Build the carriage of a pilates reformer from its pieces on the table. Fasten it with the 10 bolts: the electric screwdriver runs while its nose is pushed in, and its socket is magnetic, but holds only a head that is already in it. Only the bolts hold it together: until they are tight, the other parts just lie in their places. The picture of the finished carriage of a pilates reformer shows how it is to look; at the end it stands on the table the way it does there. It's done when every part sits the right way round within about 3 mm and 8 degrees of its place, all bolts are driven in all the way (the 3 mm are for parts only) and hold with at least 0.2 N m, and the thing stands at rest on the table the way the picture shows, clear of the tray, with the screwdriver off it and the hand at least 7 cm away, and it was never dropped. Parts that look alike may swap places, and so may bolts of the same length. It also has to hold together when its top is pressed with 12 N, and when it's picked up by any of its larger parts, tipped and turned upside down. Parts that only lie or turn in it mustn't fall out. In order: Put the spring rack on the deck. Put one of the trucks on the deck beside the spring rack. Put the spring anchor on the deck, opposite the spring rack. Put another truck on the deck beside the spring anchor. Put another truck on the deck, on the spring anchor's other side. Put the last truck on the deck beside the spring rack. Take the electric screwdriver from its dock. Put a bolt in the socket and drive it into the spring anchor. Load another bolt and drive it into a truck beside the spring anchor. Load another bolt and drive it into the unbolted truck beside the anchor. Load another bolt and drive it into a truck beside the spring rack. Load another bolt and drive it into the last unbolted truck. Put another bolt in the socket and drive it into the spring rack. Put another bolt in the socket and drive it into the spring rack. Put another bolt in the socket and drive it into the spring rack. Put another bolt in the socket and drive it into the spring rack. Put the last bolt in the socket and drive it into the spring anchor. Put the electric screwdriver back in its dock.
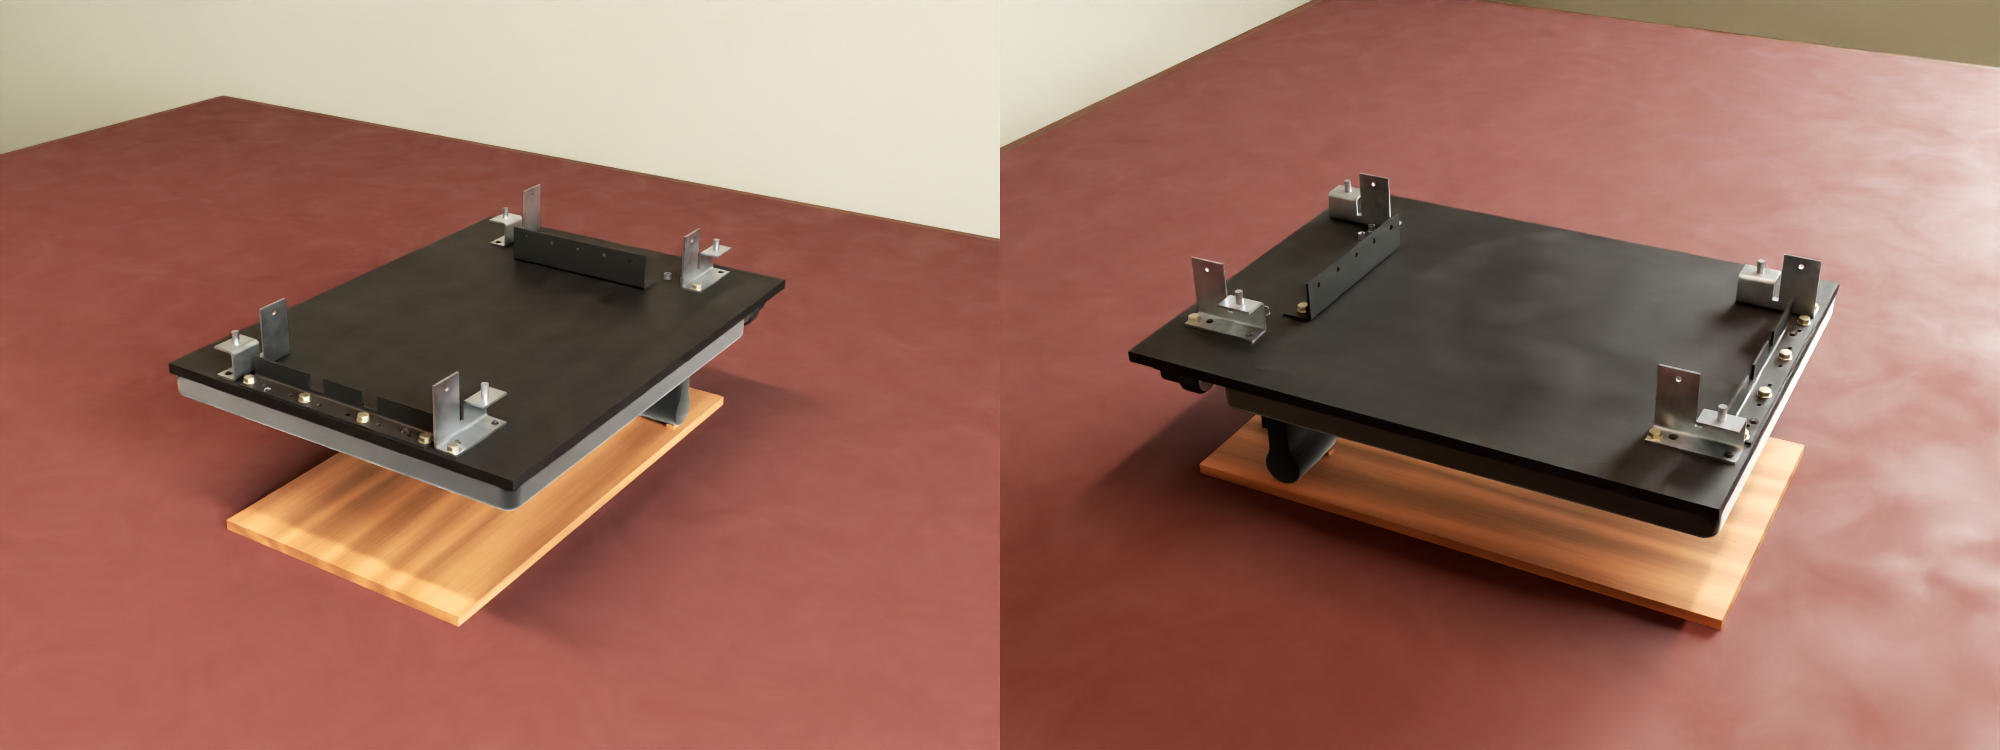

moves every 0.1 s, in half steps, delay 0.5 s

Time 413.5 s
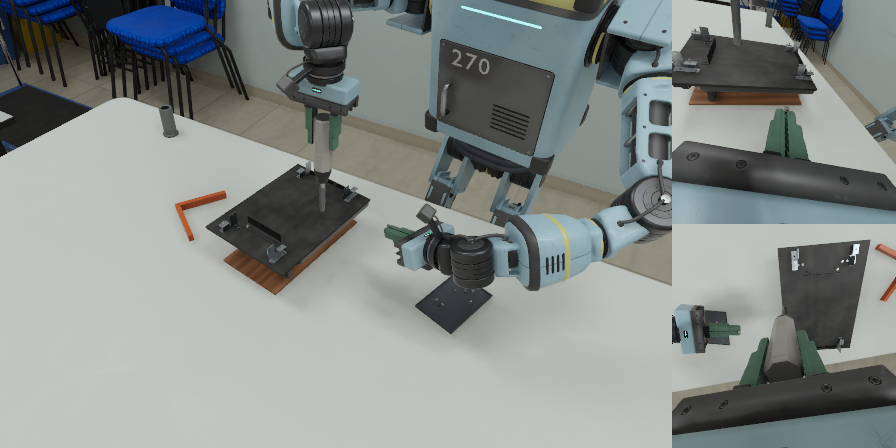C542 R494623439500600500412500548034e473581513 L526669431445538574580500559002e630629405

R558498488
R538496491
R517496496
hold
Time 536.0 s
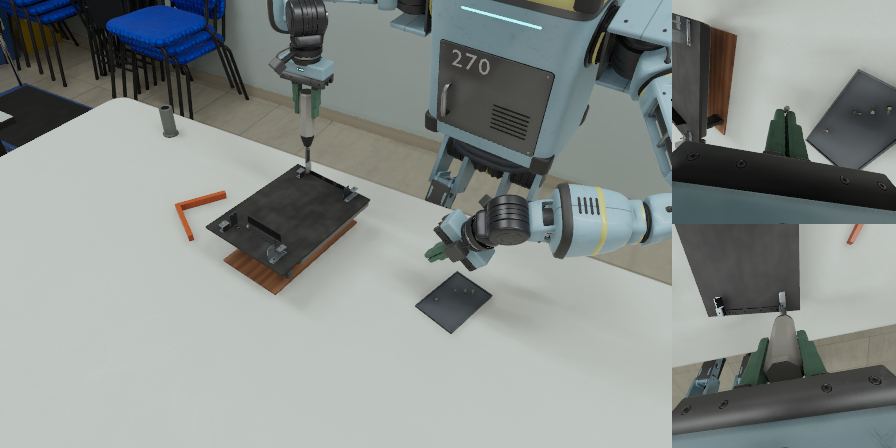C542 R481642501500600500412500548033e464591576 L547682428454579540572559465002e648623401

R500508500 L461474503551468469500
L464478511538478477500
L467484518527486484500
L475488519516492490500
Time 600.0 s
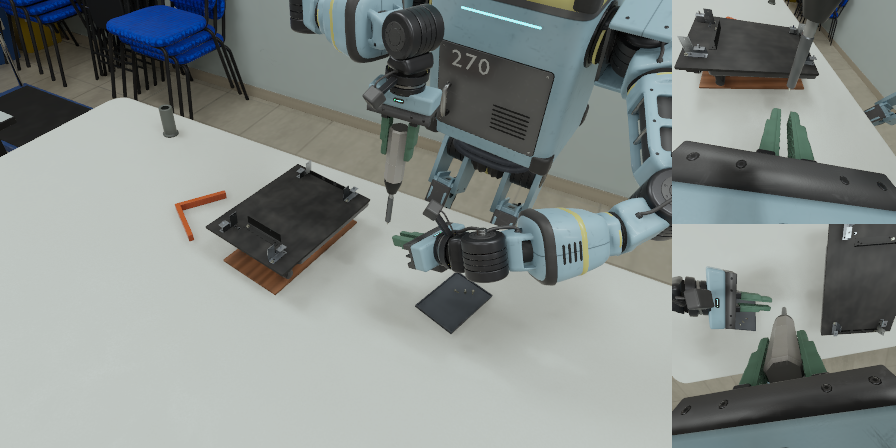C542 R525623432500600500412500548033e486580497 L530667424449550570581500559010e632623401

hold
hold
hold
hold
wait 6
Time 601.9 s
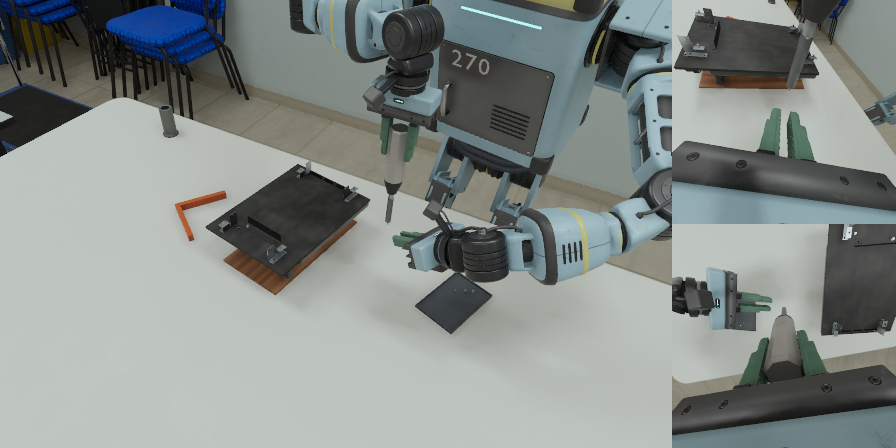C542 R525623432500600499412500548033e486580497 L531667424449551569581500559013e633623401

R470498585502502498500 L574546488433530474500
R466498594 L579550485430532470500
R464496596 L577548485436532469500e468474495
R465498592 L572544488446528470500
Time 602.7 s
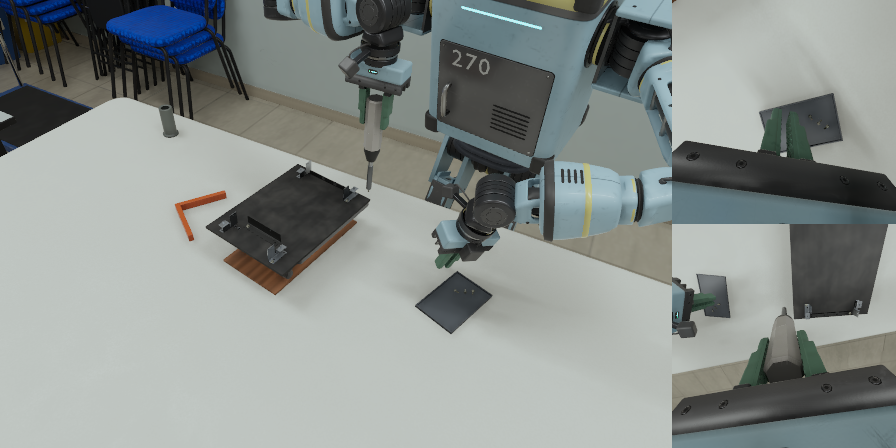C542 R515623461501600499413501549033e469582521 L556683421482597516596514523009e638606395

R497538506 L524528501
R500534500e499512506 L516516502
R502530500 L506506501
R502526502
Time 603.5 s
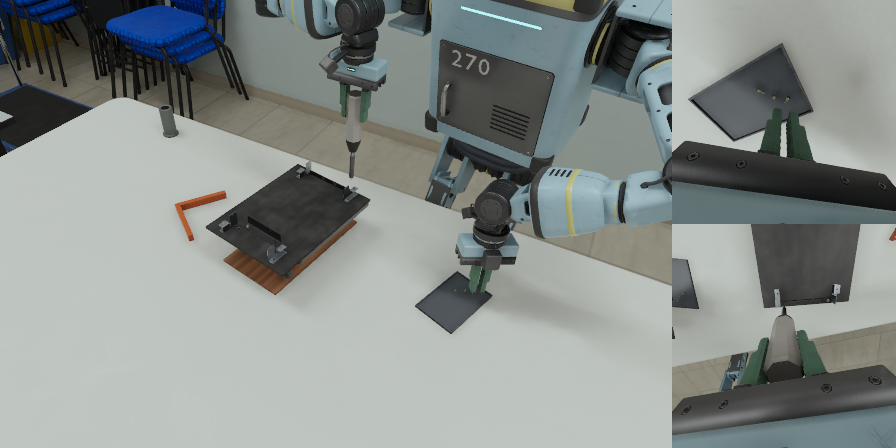C542 R508633481501600500413501549033e462589542 L575698419501599486600500504009e636609395

hold
hold
hold
hold
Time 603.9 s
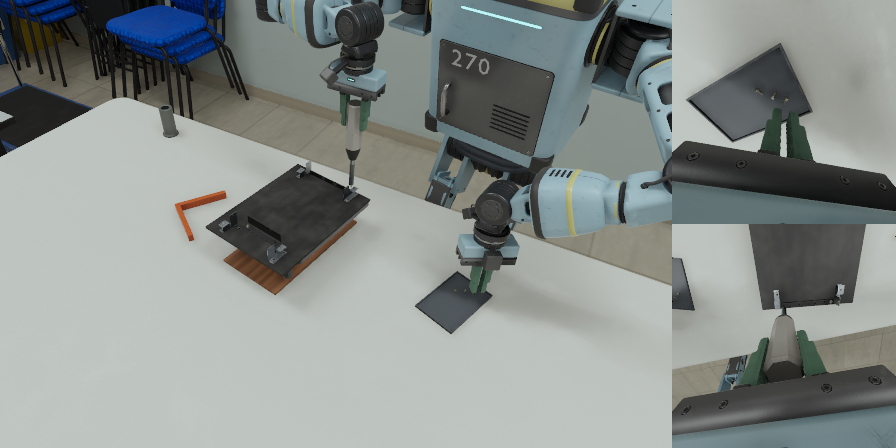C542 R508638481501600500413501549033e462591543 L575698419501599486600500504009e636609396

hold
hold
hold
hold
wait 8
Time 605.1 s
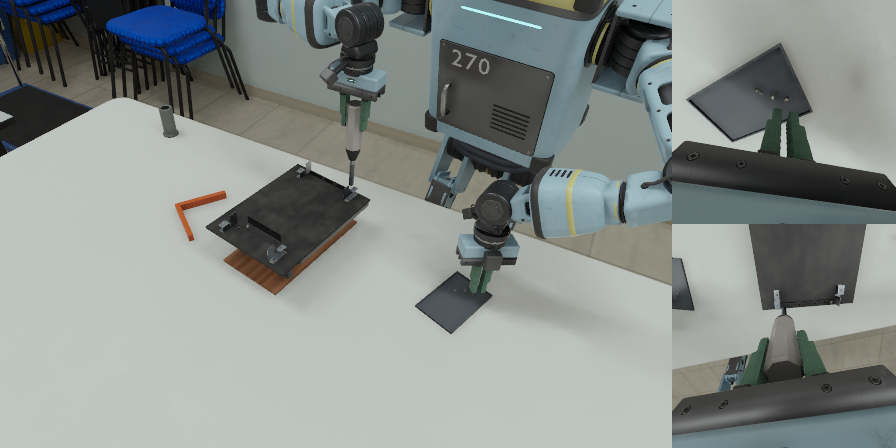C542 R508638481501600500413501549033e462591543 L575698419501599486600500504009e636609396

hold
hold
hold
hold
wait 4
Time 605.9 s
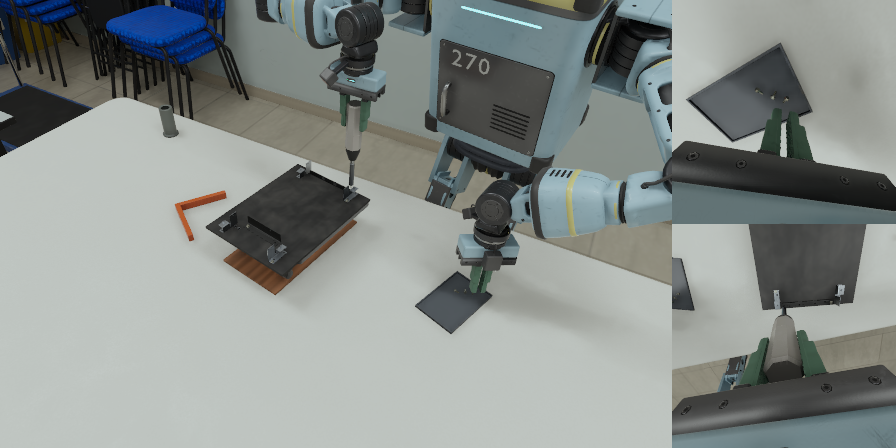C542 R508638481501600500413501549033e462591543 L575698419501599486600500504009e636609396

hold
hold
hold
hold
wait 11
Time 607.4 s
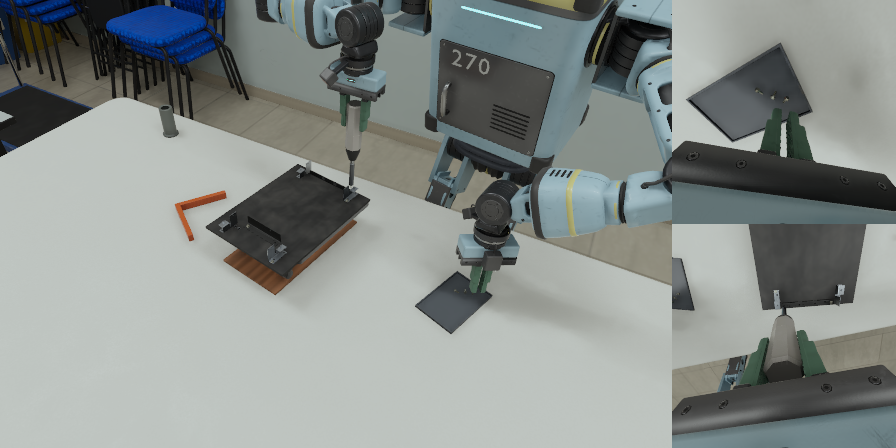C542 R508638481501600500413501549033e462591543 L575698419501599486600500504009e636609396

hold
hold
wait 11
L500502502500502500505
L499504506504508501500
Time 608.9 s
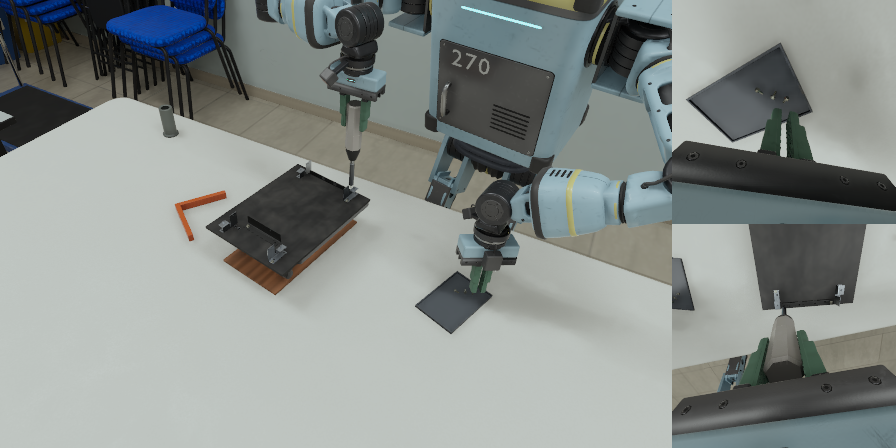C542 R508638481501600500413501549033e462591543 L575698419501599486600500504009e636609396

L501506510508516499500
L502508514512526498497
L501512518514530498500
L499514518514528500500
L500516516510522499500
L501514508506512499500
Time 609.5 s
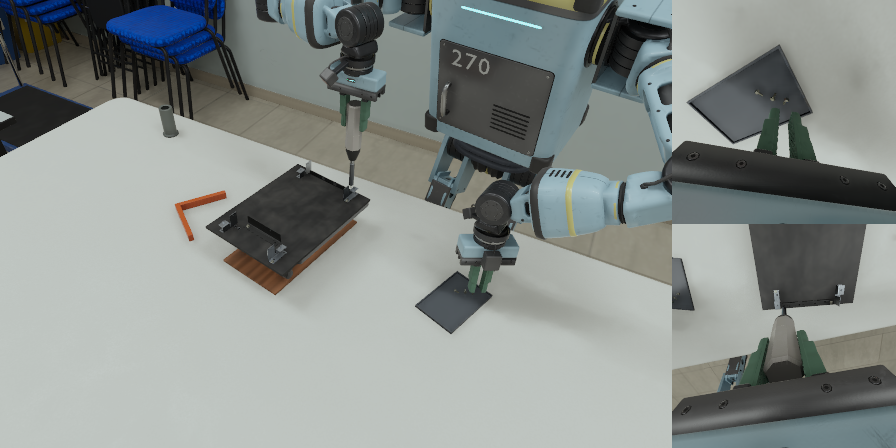C542 R508638481501600500413501549033e462591543 L575699419500599487600500502014e636609396

L502512502502506500500
L500508500
L500504500
hold
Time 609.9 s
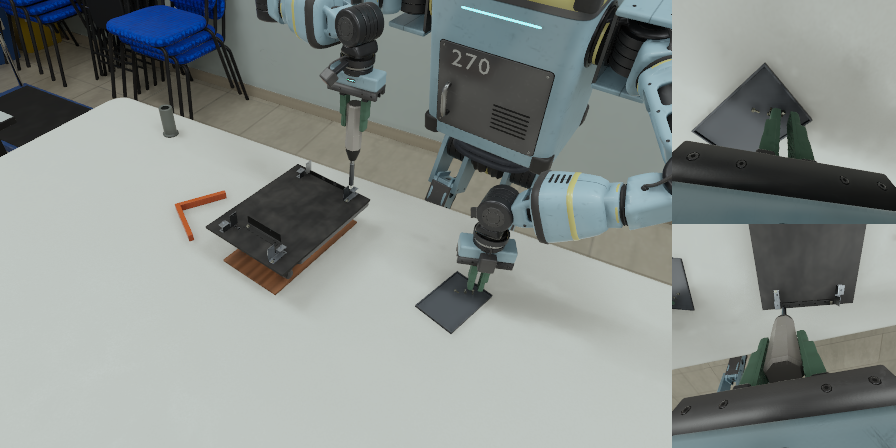C542 R508638481501600500413501549033e462591543 L575701423500600497598500481011e636609396

R500498500 L500504500500500500490
hold
hold
R500498500
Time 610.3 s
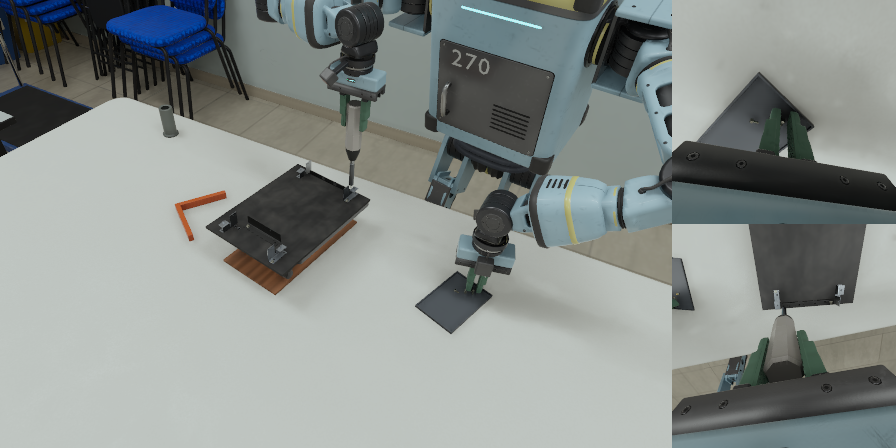C542 R508638481501600500413501549033e462591543 L575703424500600500597500475011e636610396

hold
hold
hold
hold
hold
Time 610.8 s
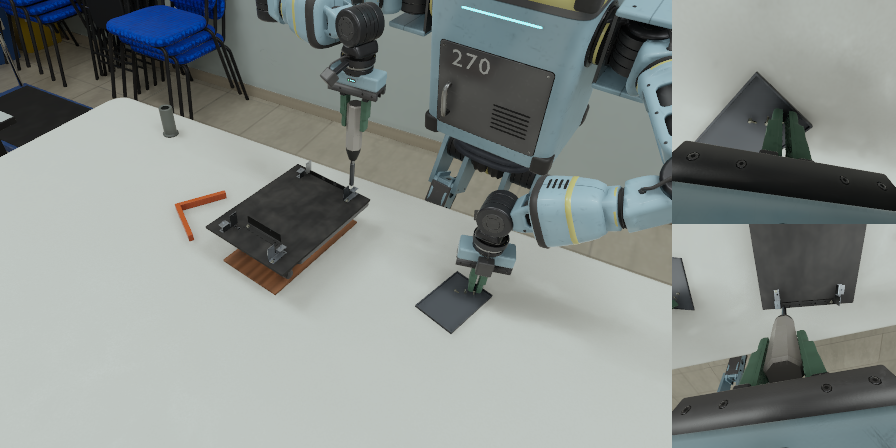C542 R508638481501600500413501549033e462591543 L576704424501600499597499475006e636610396

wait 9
L496500501
L496498501
L496494497500512502500
L499492492500528500500
L500492486500546500500
L501496480500562500500e493474495
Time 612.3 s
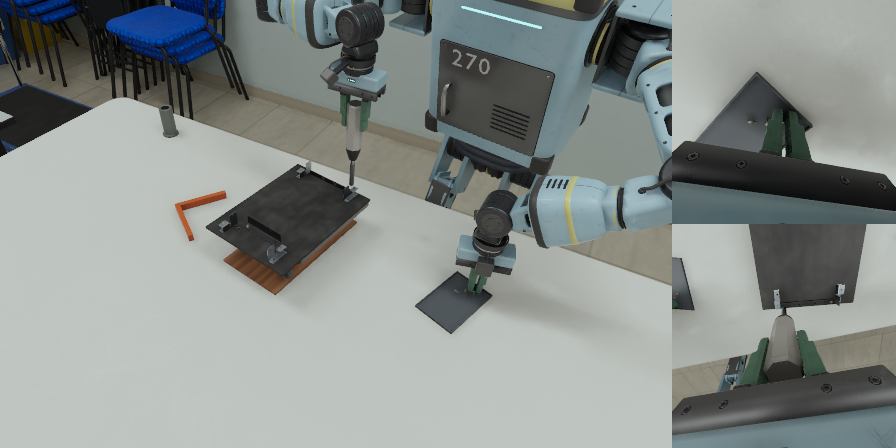C542 R508638481501600500413501549033e462591543 L576704424501600499597499475006e636610396

L501502480500560500500
L500506486500550500500
L501510492500532500500
L501508496500516500500
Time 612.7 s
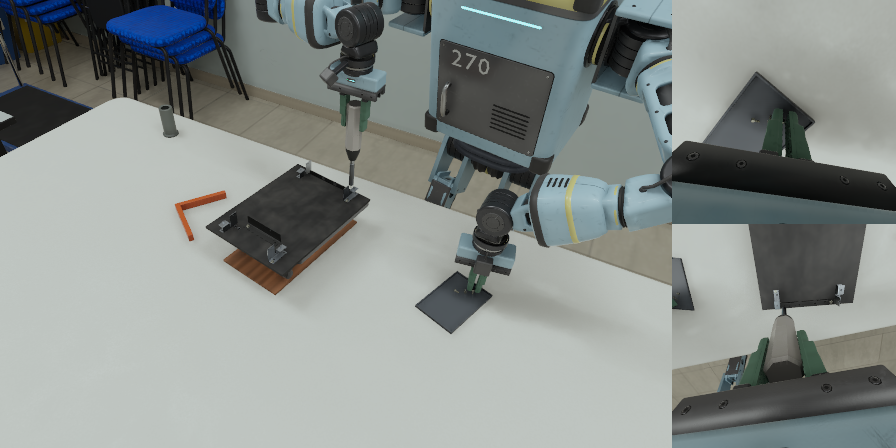C542 R508638481501600500413501549033e462591543 L575702423500600499594500465006e636609396

L500506498
L500502500500500500514
L502502502500500500505
hold
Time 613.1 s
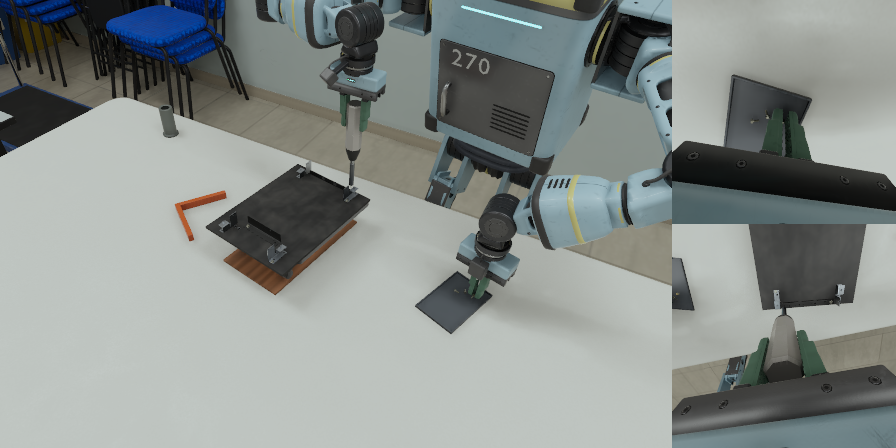C542 R508638481501600500413501549033e462591543 L575703420499600499571500429006e635605395

L500500500
L500498498
L498492498
L497486495497500504500
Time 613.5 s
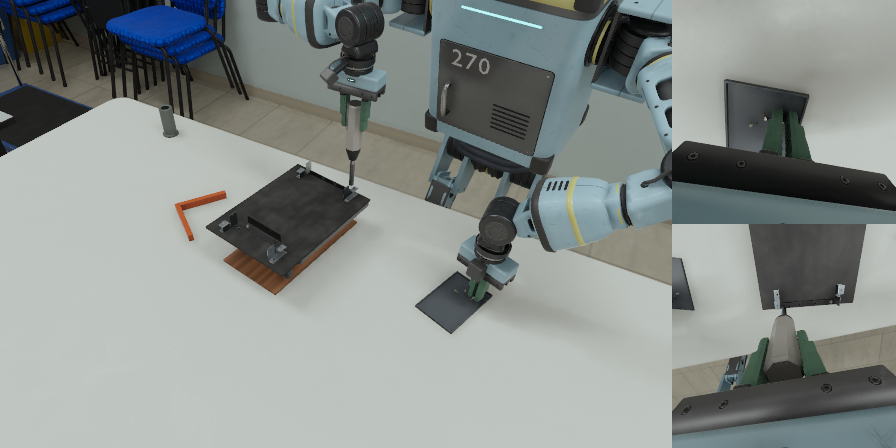C542 R508638481501600500413501549033e462591543 L575704419499600499565500424010e634605395

L489480490493500507500
L484478488490500511503
L484480488490500513500
L487488490490500511496
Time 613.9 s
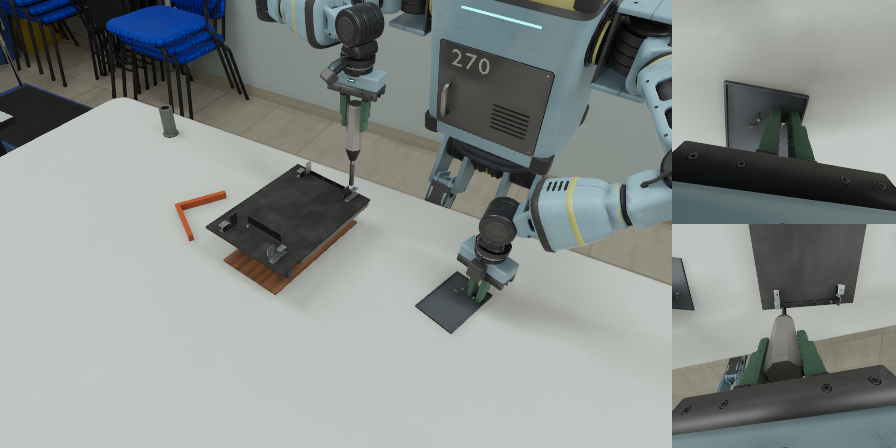C542 R508638481501600500413501549033e462591543 L575704419499600499565500424011e634605395

L493494493
L498498498498500502500
hold
hold
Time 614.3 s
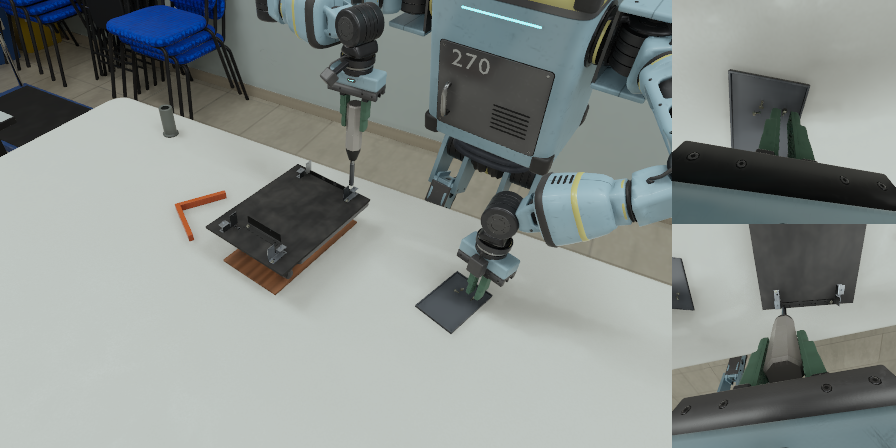C542 R508638481501600500413501549033e462591543 L573700417494600495565500424014e636603394

hold
hold
hold
hold
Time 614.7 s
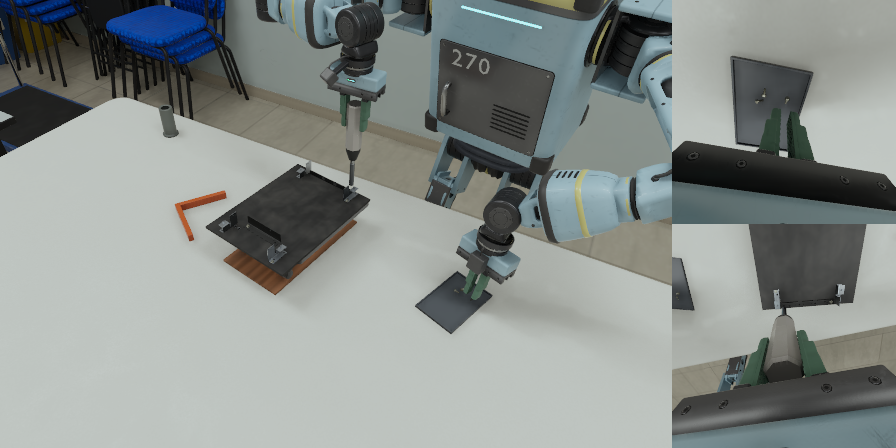C542 R508638481501600500413501549033e462591543 L571698416489599491565500424010e637602394

hold
hold
hold
hold
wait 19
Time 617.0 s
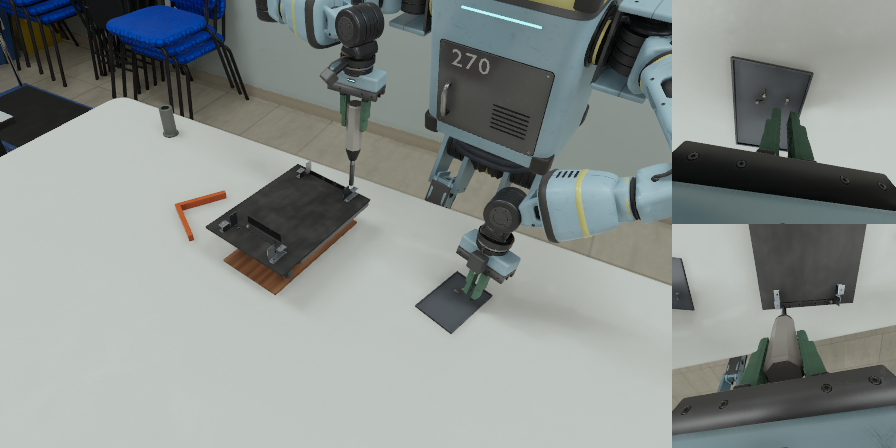C542 R508638481501600500413501549033e462591543 L571698416489599490565500424010e637602394

hold
hold
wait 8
R500498500 L500502500
R500502500 L500506500500502500500
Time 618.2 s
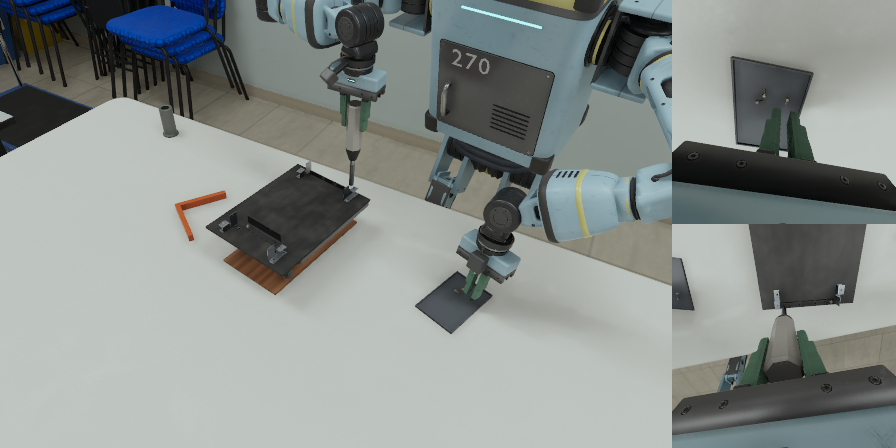C542 R508638481501600500413501549033e462591543 L571698416489599490565500424010e637602394

R500504498 L500510500500506500500
R498504498 L498516500500510500500
L498518500500510500500
R500500500 L498518500500506500500
L498514500500504500500
L500512500
L502510500
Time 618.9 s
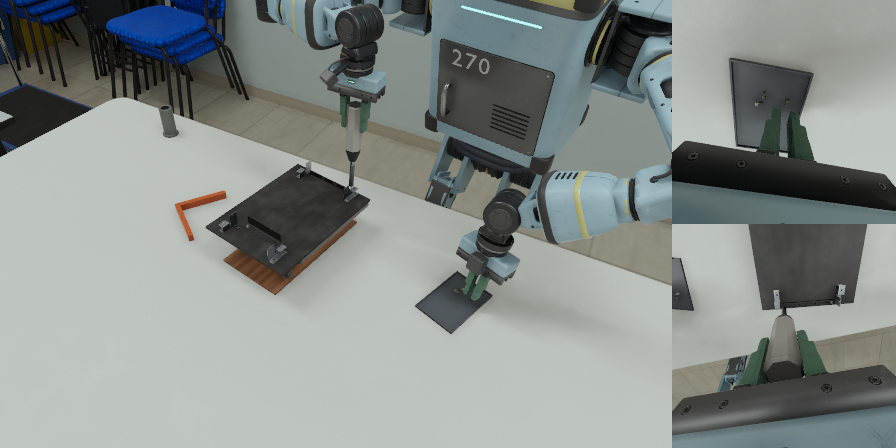C542 R508639481501600500413501549033e462591543 L571699416489599491563500423010e637603394

L500506502
L500504502
hold
L500504500502500500490
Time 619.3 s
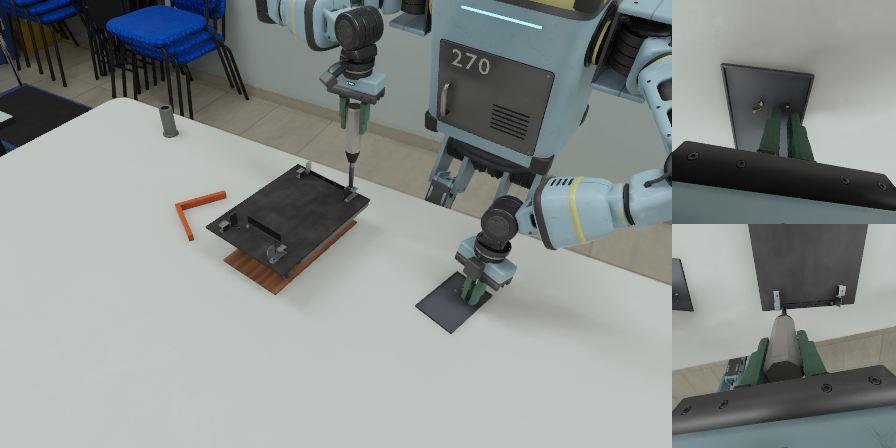C542 R508640481501600500413501549033e462592543 L571703416489599491559500419010e635605395

hold
L500504500500500502500
hold
hold
